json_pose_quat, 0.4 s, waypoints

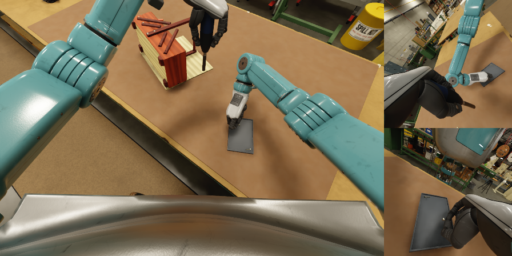R 446 -167 778, -16 -20 -97, -77 63 -1, 0, tips 18 41 105, 19 54 107, 7 45 63. L 553 -37 1060, 10 -4 -99, 2 100 -4, 24, tips 19 -17 125, 23 -58 126, 5 -55 125. Base. Camera 128 1 1354, 46 1 -89, 2 -100 0
{"right": {"position": [0.446, -0.167, 0.778], "rotation": [0.117, 0.425, -0.896, 0.059], "gripper": 0.000, "thumb": [0.018, 0.041, 0.105], "index": [0.019, 0.054, 0.107], "middle": [0.007, 0.045, 0.063]}, "left": {"position": [0.553, -0.037, 1.060], "rotation": [0.049, 0.009, 0.999, -0.020], "gripper": 0.024, "thumb": [0.019, -0.017, 0.125], "index": [0.023, -0.058, 0.126], "middle": [0.005, -0.055, 0.125]}, "base": [0.000, 0.000, 0.000]}

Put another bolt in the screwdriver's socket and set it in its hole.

{"right": {"position": [0.446, -0.167, 0.783], "rotation": [0.118, 0.425, -0.896, 0.058], "thumb": [0.018, 0.046, 0.102], "index": [0.019, 0.050, 0.104]}, "left": {"position": [0.552, -0.037, 1.061], "gripper": 0.009, "thumb": [0.017, -0.037, 0.121], "index": [0.022, -0.048, 0.122], "middle": [0.005, -0.044, 0.119]}}
